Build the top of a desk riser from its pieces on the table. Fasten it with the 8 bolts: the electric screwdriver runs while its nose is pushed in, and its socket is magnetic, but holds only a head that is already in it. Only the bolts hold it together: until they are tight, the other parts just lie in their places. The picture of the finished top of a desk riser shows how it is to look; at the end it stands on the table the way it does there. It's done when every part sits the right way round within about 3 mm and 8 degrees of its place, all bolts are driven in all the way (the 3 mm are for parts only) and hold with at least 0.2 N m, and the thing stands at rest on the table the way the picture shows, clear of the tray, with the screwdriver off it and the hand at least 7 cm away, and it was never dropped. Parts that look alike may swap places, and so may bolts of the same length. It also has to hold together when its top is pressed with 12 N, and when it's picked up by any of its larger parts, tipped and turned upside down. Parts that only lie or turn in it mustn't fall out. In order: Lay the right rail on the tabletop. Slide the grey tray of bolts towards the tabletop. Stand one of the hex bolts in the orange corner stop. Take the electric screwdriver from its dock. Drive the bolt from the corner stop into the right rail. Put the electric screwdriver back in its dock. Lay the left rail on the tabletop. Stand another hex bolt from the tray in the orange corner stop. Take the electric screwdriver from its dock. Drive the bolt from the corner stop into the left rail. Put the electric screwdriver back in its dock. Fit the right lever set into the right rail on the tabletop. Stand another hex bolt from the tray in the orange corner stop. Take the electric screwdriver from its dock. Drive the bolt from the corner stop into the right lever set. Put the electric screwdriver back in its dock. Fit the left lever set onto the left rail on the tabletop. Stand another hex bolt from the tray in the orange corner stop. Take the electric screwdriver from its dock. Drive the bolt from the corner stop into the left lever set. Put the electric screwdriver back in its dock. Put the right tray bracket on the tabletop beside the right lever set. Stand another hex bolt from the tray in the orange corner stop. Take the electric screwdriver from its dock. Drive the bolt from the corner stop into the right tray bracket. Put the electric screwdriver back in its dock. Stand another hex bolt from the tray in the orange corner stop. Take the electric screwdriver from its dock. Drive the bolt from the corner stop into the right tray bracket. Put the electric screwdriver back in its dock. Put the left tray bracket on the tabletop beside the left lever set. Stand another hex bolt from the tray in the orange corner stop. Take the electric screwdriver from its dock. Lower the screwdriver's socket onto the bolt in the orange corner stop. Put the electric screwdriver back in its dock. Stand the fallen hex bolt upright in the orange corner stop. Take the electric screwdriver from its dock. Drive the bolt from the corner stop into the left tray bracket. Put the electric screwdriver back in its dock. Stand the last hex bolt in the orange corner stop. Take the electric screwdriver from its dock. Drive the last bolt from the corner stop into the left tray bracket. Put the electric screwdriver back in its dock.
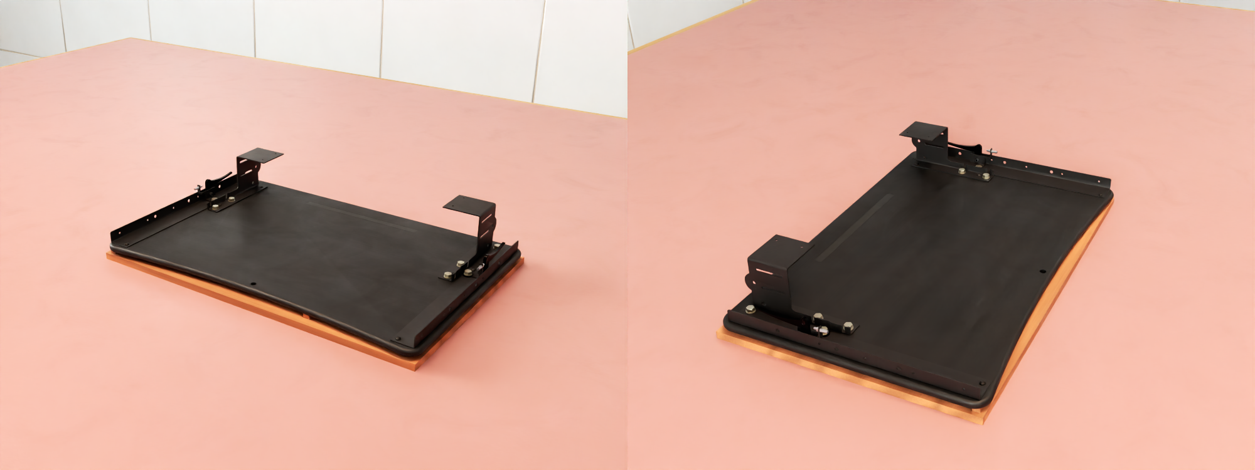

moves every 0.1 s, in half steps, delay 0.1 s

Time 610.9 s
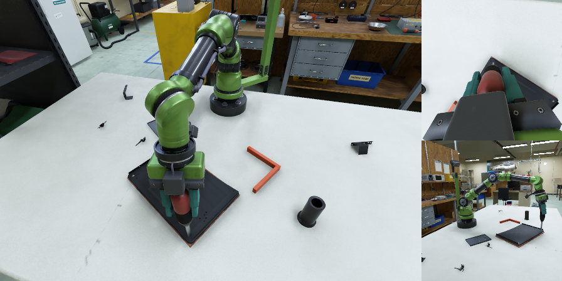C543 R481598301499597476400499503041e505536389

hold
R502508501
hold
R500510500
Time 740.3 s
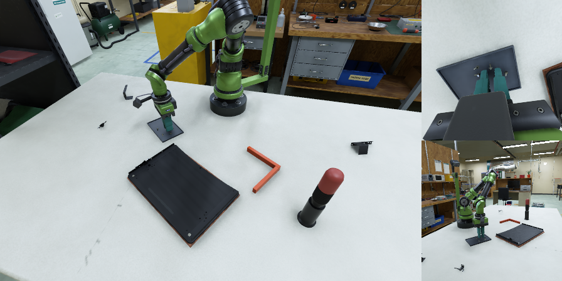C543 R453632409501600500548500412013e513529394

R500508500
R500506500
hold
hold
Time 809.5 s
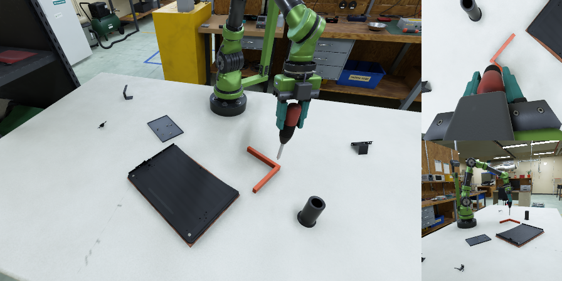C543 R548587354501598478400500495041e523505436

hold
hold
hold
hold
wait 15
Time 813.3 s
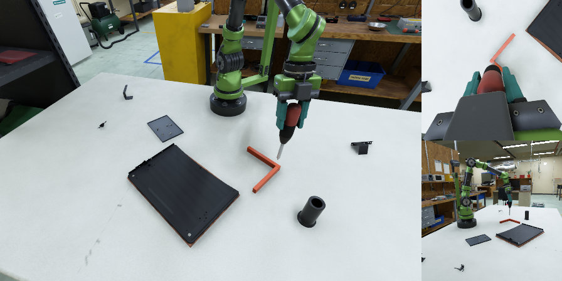C543 R548587354501598478400500495041e523505436

hold
hold
hold
hold
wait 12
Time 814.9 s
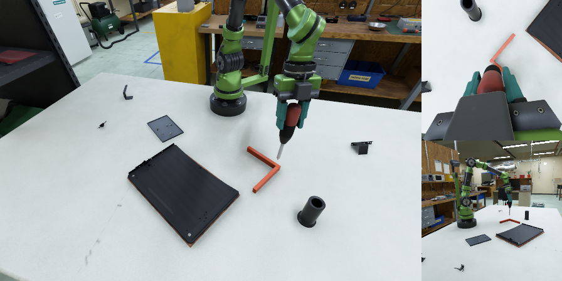C543 R548587354501598478400500495041e523505436

hold
hold
hold
hold
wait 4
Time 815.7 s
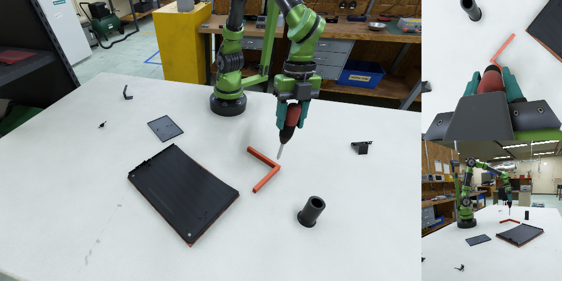C543 R548587354501598478400500495041e523505436

hold
hold
hold
hold
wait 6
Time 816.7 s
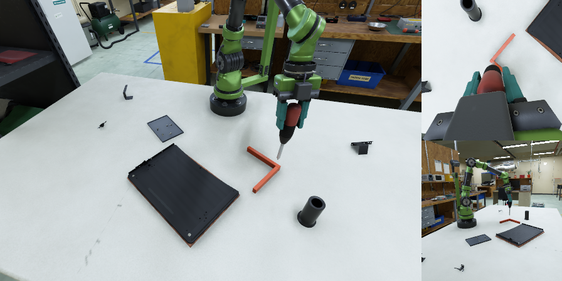C543 R548587354501598478400500495041e523505436

hold
hold
hold
hold
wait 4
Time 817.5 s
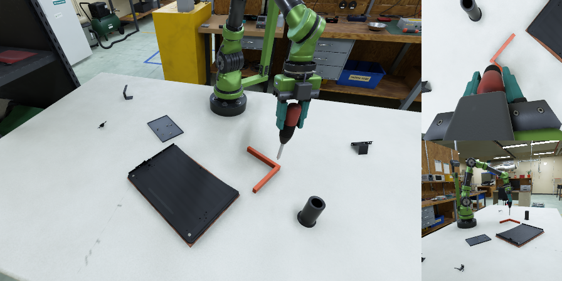C543 R548587354501598478400500495041e523505436

hold
hold
hold
hold
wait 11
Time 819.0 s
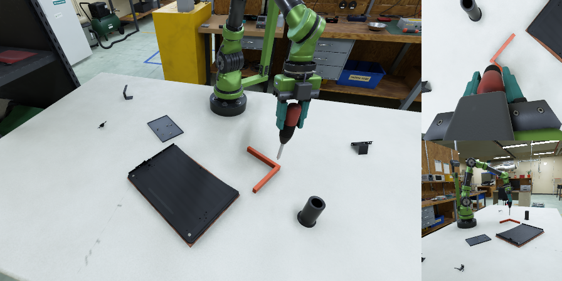C543 R548587354501598478400500495041e523505436

hold
hold
hold
hold
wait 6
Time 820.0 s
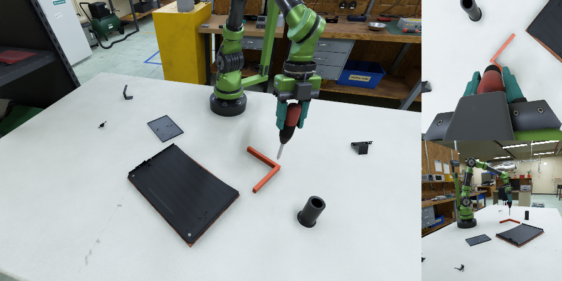C543 R548587354501598478400500495041e523505436

hold
hold
hold
hold
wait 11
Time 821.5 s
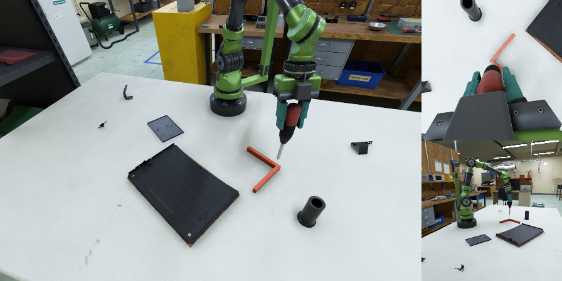C543 R548587354501598478400500495041e523505436

hold
hold
hold
hold
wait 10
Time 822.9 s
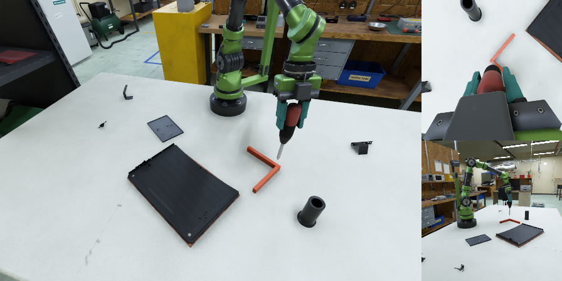C543 R548587354501598478400500495041e523505436

hold
hold
hold
hold
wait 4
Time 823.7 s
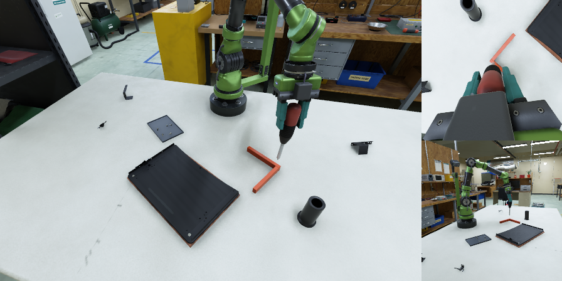C543 R548587354501598478400500495041e523505436

hold
hold
hold
hold
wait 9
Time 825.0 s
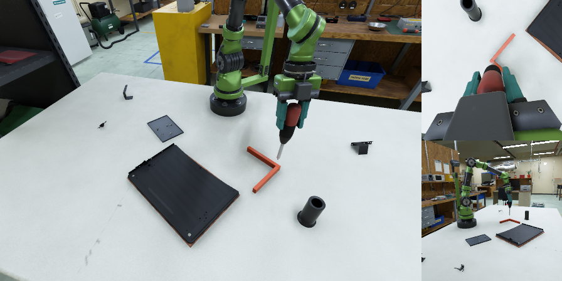C543 R548587354501598478400500495041e523505436

hold
hold
hold
hold
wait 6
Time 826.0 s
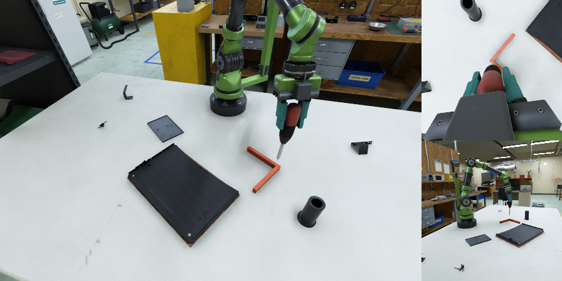C543 R548587354501598478400500495041e523505436

hold
hold
hold
hold
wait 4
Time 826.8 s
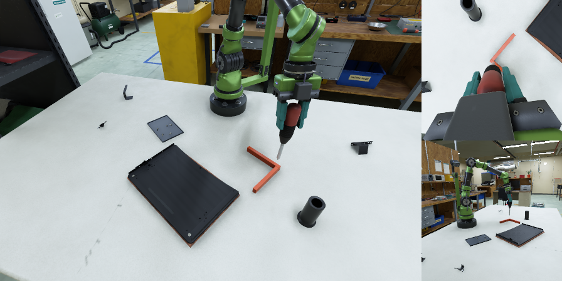C543 R548587354501598478400500495041e523505436

hold
hold
hold
hold
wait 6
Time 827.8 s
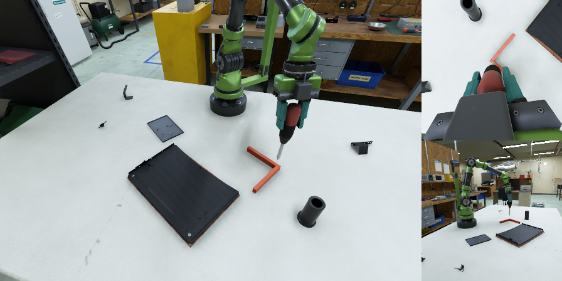C543 R548587354501598478400500495041e523505436

hold
hold
hold
hold
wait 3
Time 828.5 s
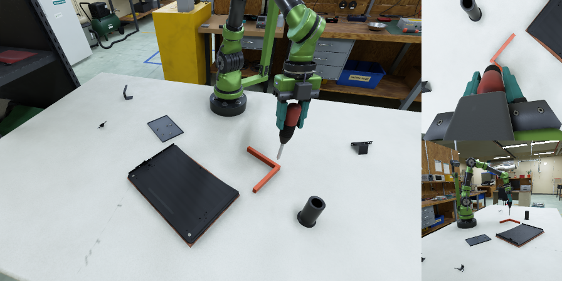C543 R548587354501598478400500495041e523505436

hold
hold
hold
hold
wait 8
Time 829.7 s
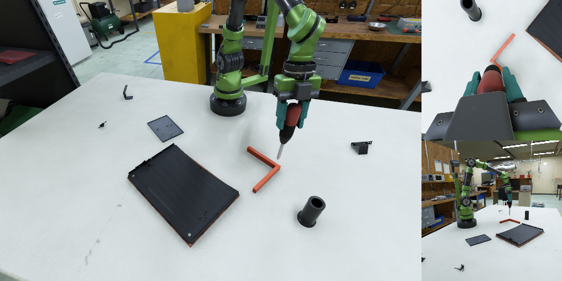C543 R548587354501598478400500495041e523505436

hold
hold
hold
hold
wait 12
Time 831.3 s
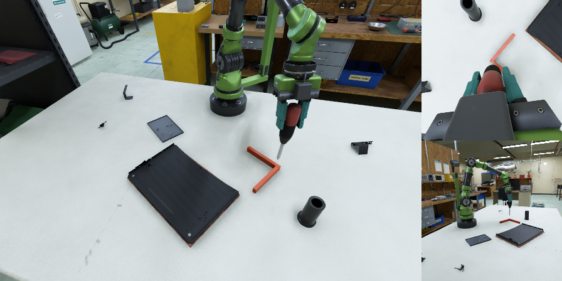C543 R548587354501598478400500495041e523505436

hold
hold
hold
hold
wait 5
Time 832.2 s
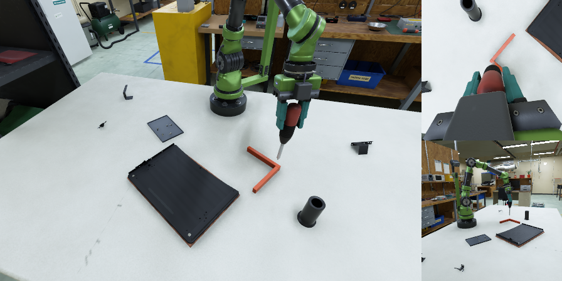C543 R548587354501598478400500495041e523505436

hold
hold
hold
hold
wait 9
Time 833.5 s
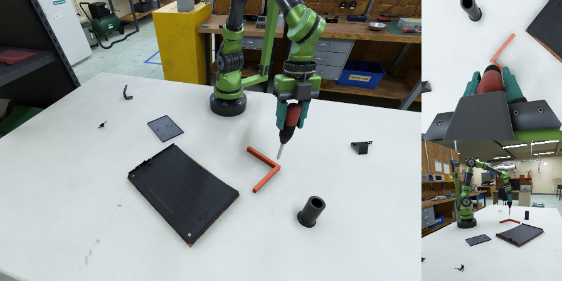C543 R548587354501598478400500495041e523505436

hold
hold
hold
hold
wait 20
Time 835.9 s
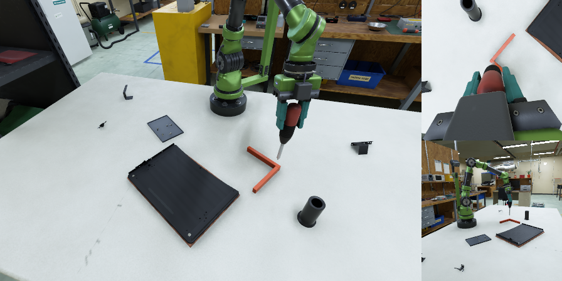C543 R548587354501598478400500495041e523505436

hold
hold
hold
hold
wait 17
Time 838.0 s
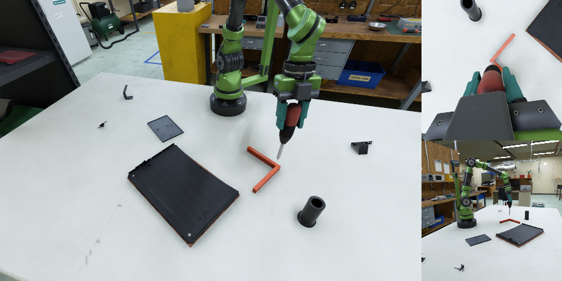C543 R548587354501598478400500495041e523505436

hold
hold
hold
hold
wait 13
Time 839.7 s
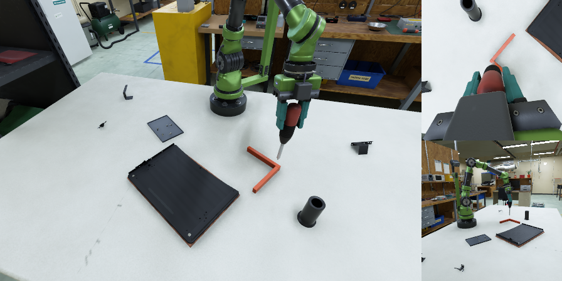C543 R548587354501598478400500495041e523505436

hold
hold
hold
hold
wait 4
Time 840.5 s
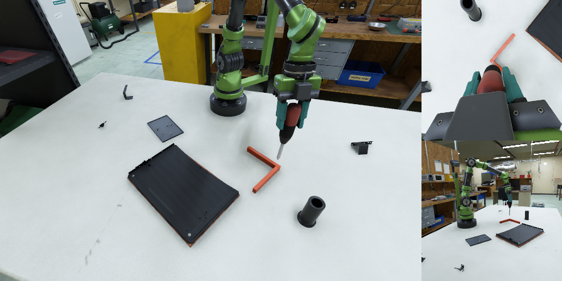C543 R548587354501598478400500495041e523505436

hold
hold
hold
hold
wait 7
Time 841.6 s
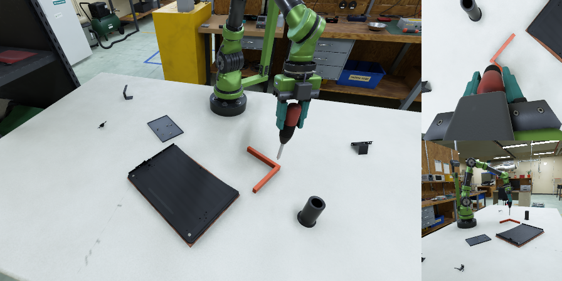C543 R548587354501598478400500495041e523505436

hold
hold
hold
hold
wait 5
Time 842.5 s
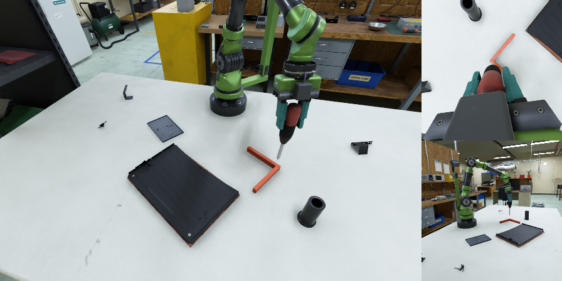C543 R548587354501598478400500495041e523505436

hold
hold
hold
hold
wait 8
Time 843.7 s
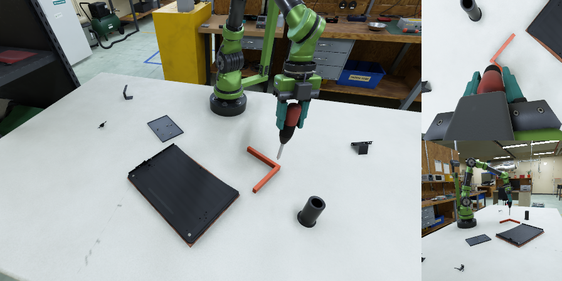C543 R548587354501598478400500495041e523505436

hold
hold
hold
hold
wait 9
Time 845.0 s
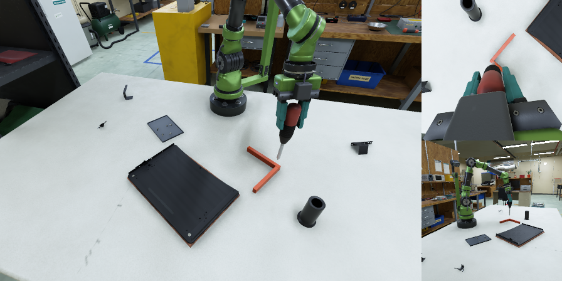C543 R548587354501598478400500495041e523505436

hold
hold
hold
hold
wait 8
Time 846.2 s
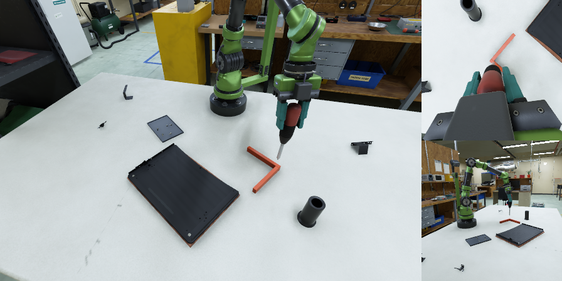C543 R548587354501598478400500495041e523505436

hold
hold
hold
hold
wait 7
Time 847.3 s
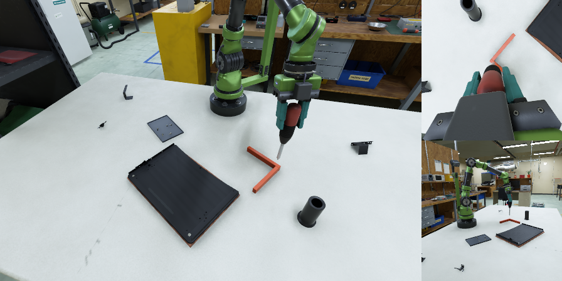C543 R548587354501598478400500495041e523505436

hold
R493492500500504500500
R478482501500512500500
R457476502501524498500
R432476501501536498500
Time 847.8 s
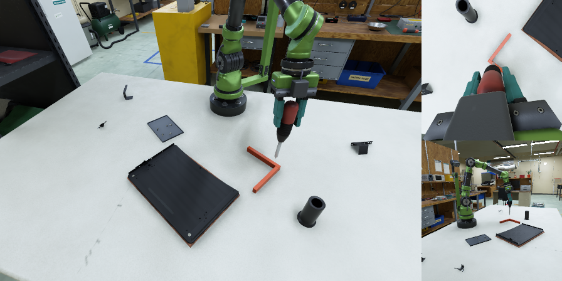C543 R545585354500598478400500501041e522505437

R413478501500544500500
R407480502500550500500
R404484505502552501500
R402486504500550500500
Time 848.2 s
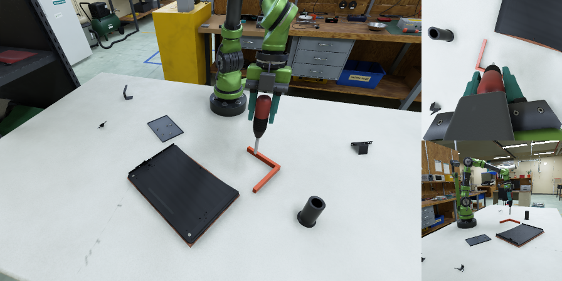C543 R526581355493598480407501536041e519504441

R400490503500550500500
R401492505500552500500
R403496506500552500500
R404500507500550500500
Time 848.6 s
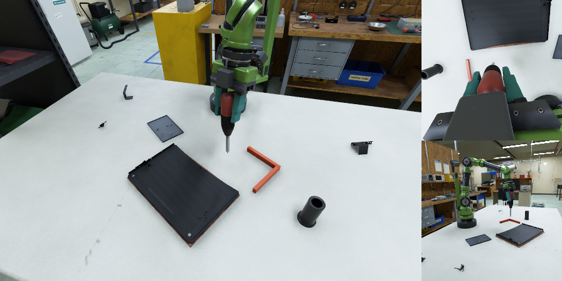C543 R504579356486598484427501569041e517504441

R404500507500550500500
R403498506500550500500
R403498506499550502500
R403500506499550502500
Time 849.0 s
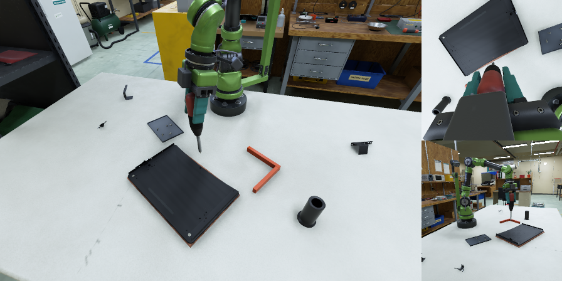C543 R482579357482598491459501591041e516505436

R404504507499550502500
R405510510501550503500
R405514510501548503500
R405512510498548503500
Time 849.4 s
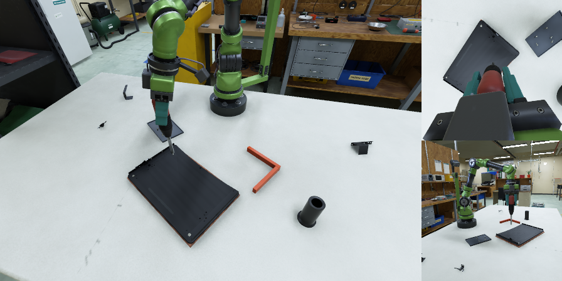C543 R461581359479598499497501600041e514507426

R414512511498544503500
R433516511499536502500
R455522508499524502500
R478526505499512502500
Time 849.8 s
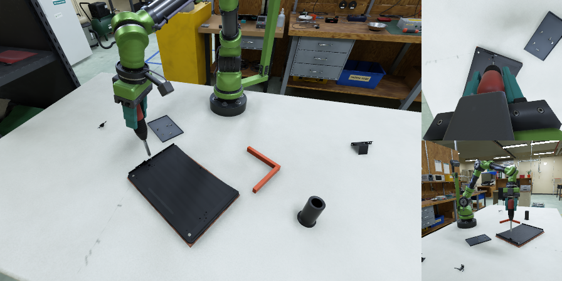C543 R444585361478597504527502596041e509512415

R495520501
R500508500
hold
hold
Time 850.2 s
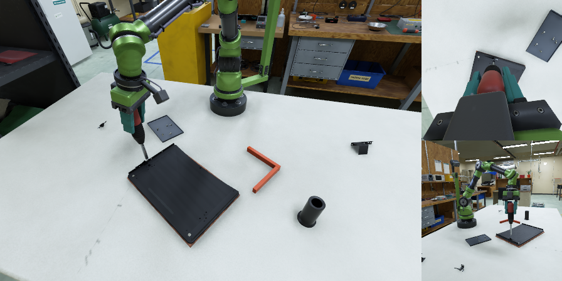C543 R442589362477597505530502595041e508514413

hold
hold
hold
hold
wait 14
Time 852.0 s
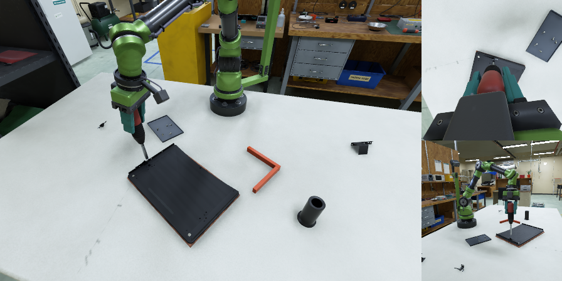C543 R442589362477597505530502595041e508514413

hold
hold
hold
hold
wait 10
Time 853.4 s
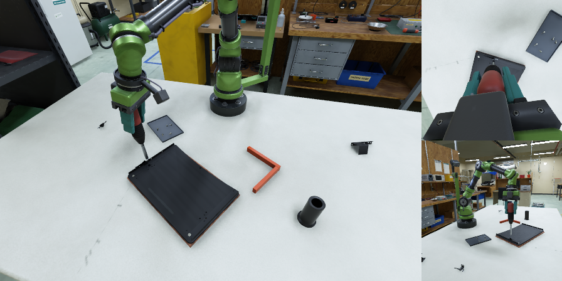C543 R442589362477597505530502595041e508514413

hold
hold
hold
hold
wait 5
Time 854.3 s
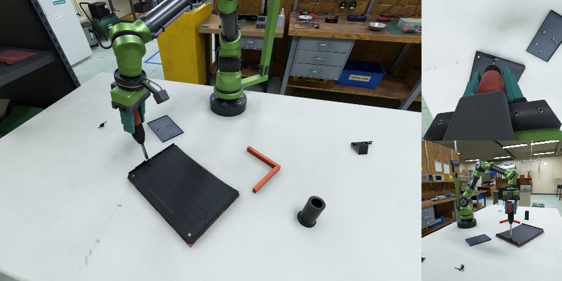C543 R442589362477597505530502595041e508514413

hold
hold
hold
hold
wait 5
